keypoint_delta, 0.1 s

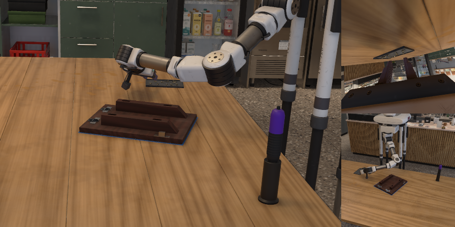R -52 543 2090, 36 51 78, -91 0 42, 30. Base. Camera 591, 1 31 95, 100 -5 0

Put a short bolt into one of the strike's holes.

R481507538525492481532493494 B500500500
